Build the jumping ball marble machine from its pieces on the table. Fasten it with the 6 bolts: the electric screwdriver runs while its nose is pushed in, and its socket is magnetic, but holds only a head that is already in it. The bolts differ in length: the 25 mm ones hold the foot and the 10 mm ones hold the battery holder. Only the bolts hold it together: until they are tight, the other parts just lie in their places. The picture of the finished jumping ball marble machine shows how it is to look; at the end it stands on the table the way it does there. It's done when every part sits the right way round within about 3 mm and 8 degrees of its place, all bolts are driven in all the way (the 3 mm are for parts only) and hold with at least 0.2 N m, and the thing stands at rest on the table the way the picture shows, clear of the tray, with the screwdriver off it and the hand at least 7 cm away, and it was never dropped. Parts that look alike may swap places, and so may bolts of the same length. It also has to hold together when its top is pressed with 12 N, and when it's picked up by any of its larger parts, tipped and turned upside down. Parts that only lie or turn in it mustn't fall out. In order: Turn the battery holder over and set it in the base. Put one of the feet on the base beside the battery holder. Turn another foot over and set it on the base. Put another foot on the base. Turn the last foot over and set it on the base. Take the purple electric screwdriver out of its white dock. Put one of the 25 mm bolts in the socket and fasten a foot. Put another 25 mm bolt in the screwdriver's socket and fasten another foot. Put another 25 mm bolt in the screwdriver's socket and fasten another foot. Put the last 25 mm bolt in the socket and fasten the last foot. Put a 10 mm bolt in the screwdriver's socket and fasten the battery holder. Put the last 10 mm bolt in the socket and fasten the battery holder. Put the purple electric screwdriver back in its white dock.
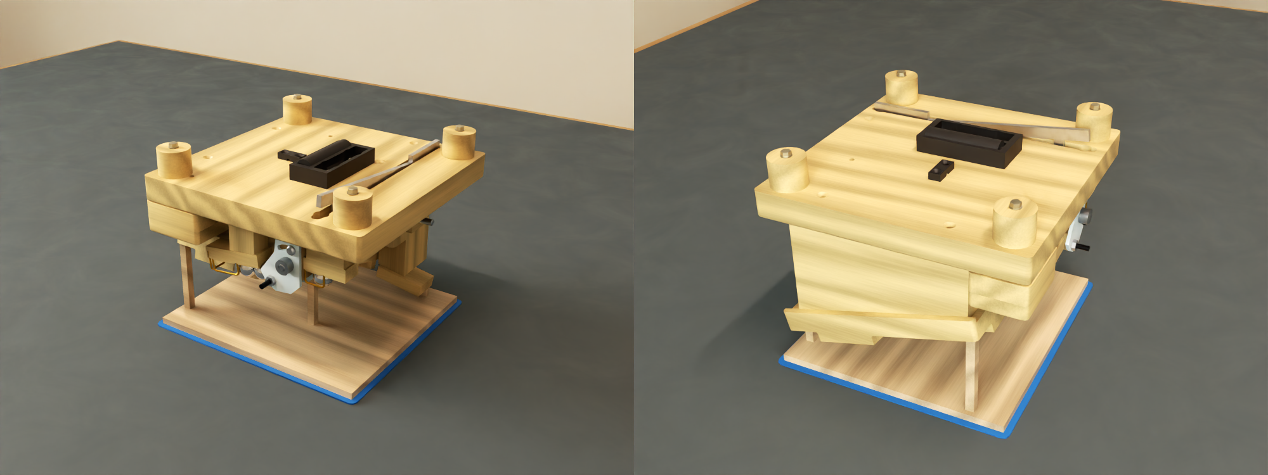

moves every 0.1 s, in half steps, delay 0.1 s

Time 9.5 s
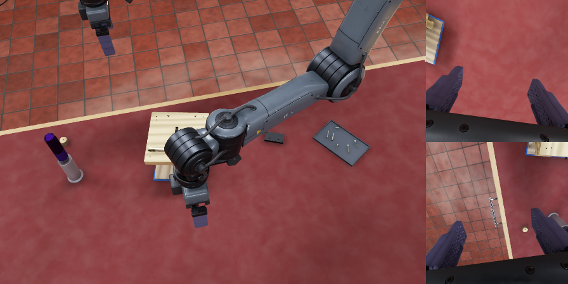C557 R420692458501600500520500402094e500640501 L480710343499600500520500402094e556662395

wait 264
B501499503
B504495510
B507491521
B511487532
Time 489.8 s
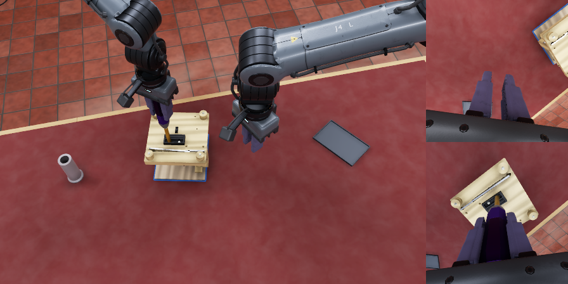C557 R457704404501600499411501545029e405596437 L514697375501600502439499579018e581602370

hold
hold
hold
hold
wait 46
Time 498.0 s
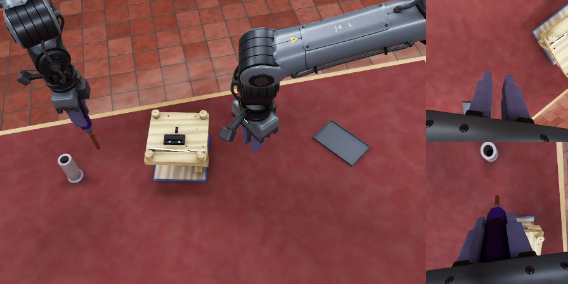C557 R402700398500600500508500600029e381597459 L514698375501600501439499579018e581601370

R412506489501552502500
R426504493500546500500
R444502497498534501500
R463500497498522501500
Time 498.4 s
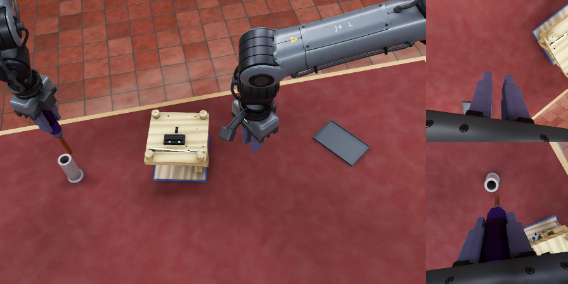C557 R387701397499600500540500592029e380599461 L514697375501600501439499579018e581601370

R482498497500510500500
hold
hold
hold
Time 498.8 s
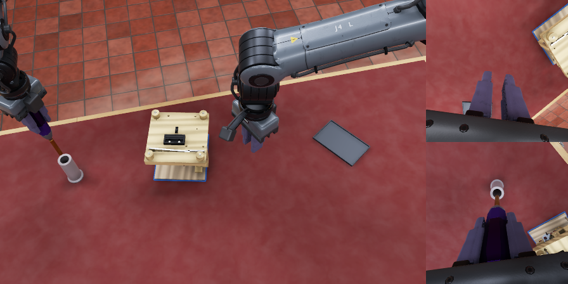C557 R383701397499600500546500589029e380600461 L514697375501600501439499579018e581601370

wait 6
R499500498
R499504498
R502510499
R503518501
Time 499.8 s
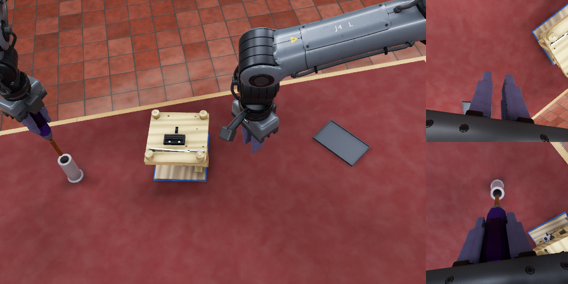C557 R383703396499600500545500589029e380600461 L514697375501600501439499579018e580601370

R501528502
R498536501
R498542501
R500548500
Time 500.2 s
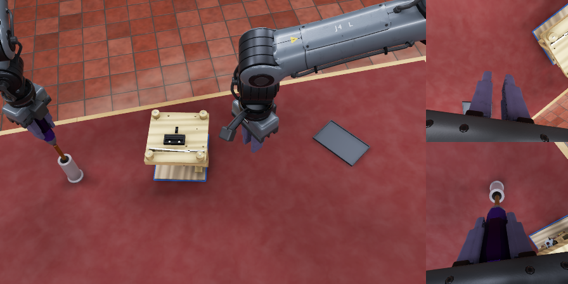C557 R383712397499600500545500589029e382605459 L514697375501600501439499579018e580601370

R502554499
R501556497
R499556498
R497550499
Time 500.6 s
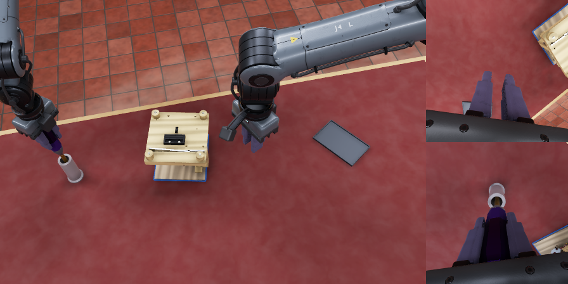C557 R384723396499600500545500589029e386613457 L514697375501600501439499579018e580601370

R496542501
R496530501
R498520501
R500514500
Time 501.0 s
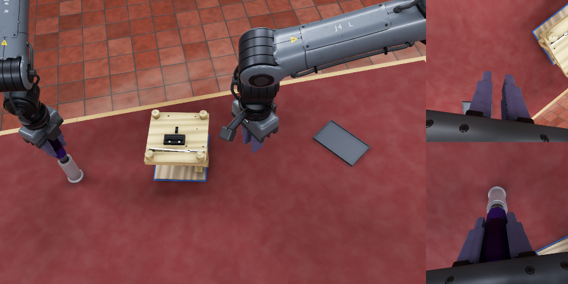C557 R383731397499600500545500589029e390618455 L514697375501600501439499579018e580601370

R500510500
R500506500
R498504501
R498502501
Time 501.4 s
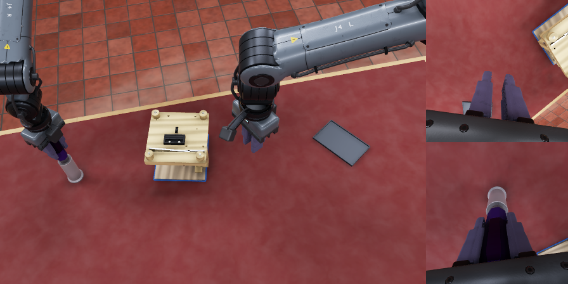C557 R383733396500600500545500589029e391620455 L514697375501600501439499579018e580601370

hold
hold
hold
R498502501501500502527
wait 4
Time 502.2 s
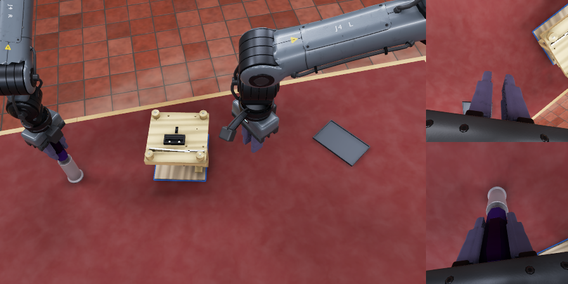C557 R383733397499600500545500589044e391620454 L514698375501600501439499579018e580601370

hold
hold
R500492500
R499484498
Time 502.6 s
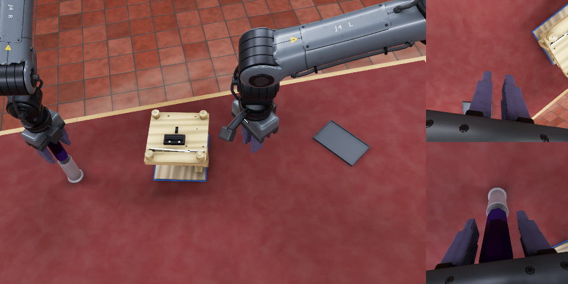C557 R383732397499600500545501589056e391619454 L514697375501600501439499579018e580601370

R499468498
R501450502e474462511
R501432502
R502420499 L500500500
